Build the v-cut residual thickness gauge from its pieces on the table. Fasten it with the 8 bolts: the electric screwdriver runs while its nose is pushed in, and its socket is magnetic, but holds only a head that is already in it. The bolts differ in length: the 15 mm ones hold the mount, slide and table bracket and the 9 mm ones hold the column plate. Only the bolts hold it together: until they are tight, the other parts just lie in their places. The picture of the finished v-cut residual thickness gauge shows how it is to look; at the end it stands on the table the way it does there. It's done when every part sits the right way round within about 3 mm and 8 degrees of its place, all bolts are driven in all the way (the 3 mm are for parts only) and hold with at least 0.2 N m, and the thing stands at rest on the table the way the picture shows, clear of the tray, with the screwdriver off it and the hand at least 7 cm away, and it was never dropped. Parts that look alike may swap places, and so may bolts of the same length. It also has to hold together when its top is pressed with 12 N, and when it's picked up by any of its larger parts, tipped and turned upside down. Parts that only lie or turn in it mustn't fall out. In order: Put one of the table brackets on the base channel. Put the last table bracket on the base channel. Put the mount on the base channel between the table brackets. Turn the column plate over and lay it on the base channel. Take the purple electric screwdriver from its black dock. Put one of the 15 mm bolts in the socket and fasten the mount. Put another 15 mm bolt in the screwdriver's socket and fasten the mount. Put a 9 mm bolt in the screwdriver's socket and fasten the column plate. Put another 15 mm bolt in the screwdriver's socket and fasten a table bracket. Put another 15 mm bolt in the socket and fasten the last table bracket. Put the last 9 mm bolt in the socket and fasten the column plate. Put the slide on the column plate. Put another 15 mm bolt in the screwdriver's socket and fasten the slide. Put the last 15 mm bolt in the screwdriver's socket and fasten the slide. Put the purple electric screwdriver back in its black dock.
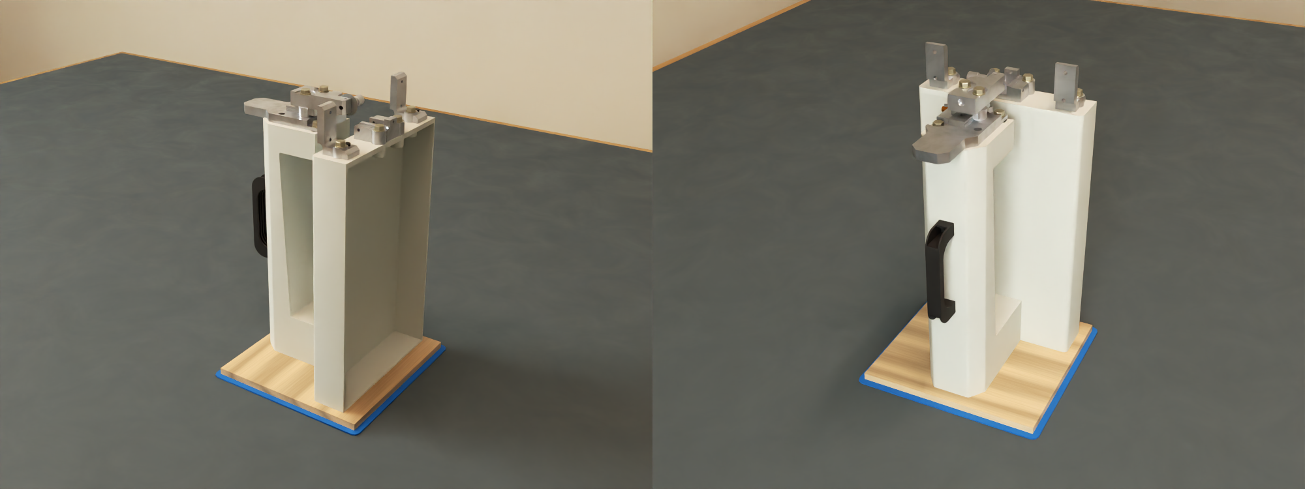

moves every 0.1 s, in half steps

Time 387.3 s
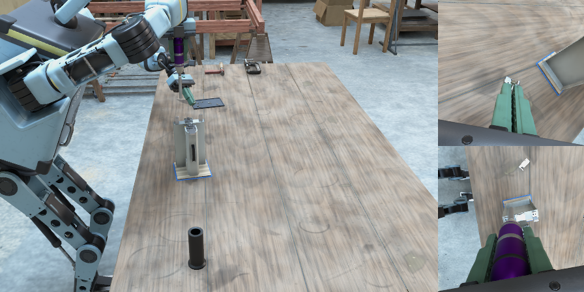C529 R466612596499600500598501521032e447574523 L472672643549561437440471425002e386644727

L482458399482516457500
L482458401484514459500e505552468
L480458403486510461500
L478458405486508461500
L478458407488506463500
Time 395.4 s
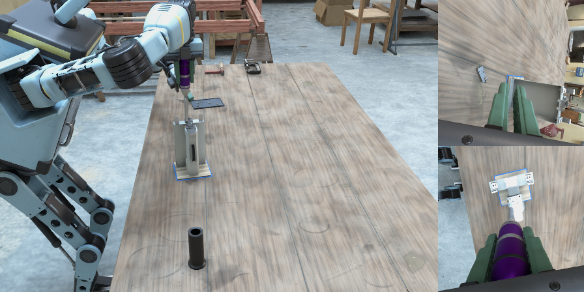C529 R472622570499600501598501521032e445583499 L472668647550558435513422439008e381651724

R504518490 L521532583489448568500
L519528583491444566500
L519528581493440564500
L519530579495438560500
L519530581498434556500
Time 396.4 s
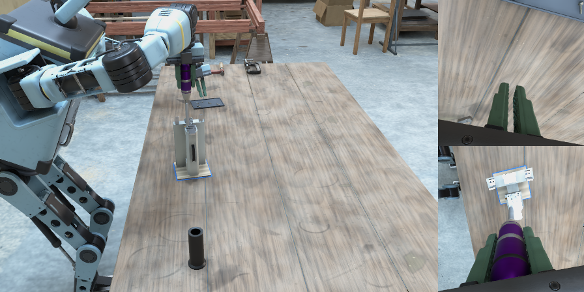C529 R473624569499600500598501521032e445584498 L482684692521594475594488533008e396645722

L522532601512422537500
L526534605517422531500
L524536599519430525500
L518540585517440519500
R498500500 L514542559513456513500
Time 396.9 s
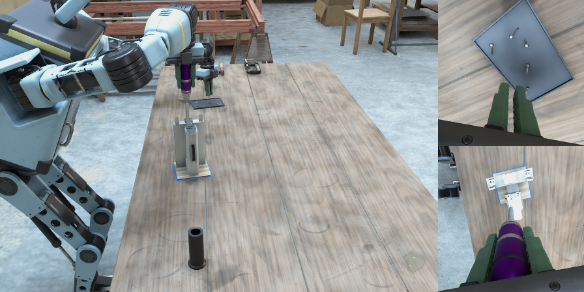C529 R473624569499600500598501521032e445584498 L487694718504600495554502584008e408644716

L509540532510474506500
L505528512506488502500
R500498500 L502512504
hold
hold
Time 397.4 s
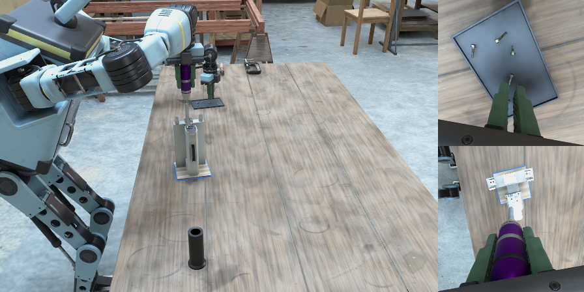C529 R473624569499600500598501521032e445584498 L488699723501600500543500590008e411644713

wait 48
R500500500
R500504500e498496500
R500506500
R500504500
hold
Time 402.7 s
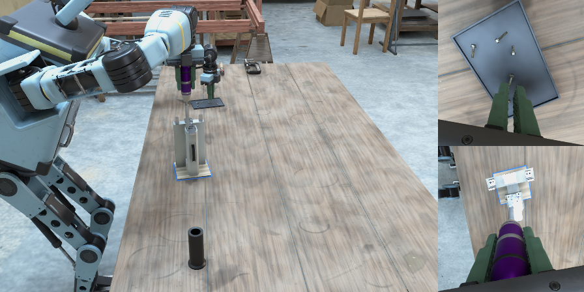C529 R473625569499600500598501521032e445584498 L488699723501600500544499590008e411645714

R500502500
R500502500 L500502500
R500504500
R500504500
R500498500
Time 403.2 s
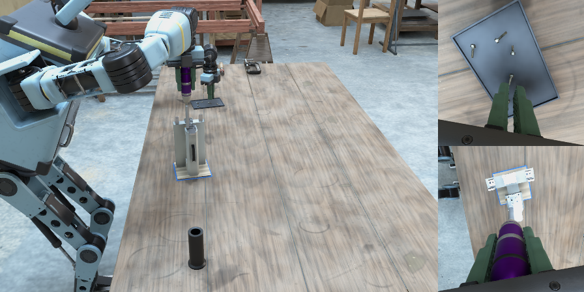C529 R473627569499600500598501521032e445585498 L488700723501600500543500590008e411645714

hold
hold
hold
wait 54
R498500502
R498502502
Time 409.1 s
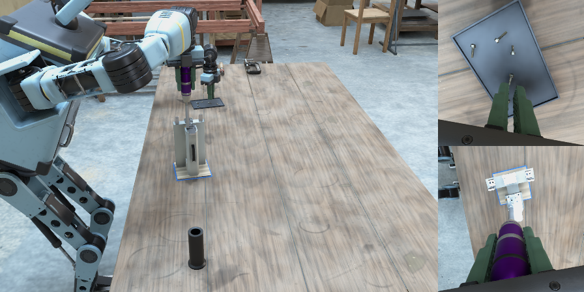C529 R473626569499600500598501521032e445584498 L488699723501600500543500590008e411645714

R498504500
R500502500
R500500500
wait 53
R500500500
R500504500
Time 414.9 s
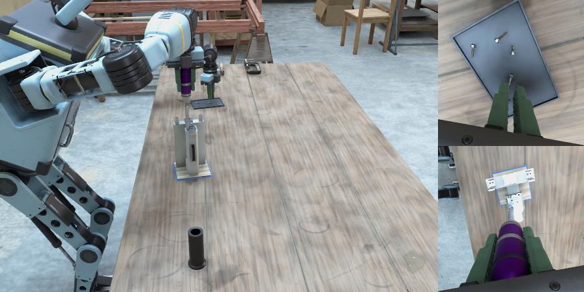C529 R473627569499600500598501521032e445585498 L488699723501600500543500590008e411645714

R500508498
R500510500
R500514500
hold
R500510500
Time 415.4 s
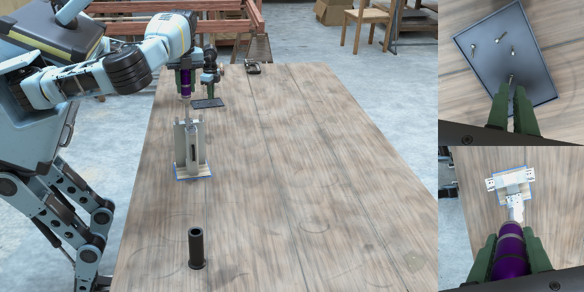C529 R473628569500600500598500521032e445585498 L488699723501600500543500590008e411645714

hold
hold
hold
hold
R500510500
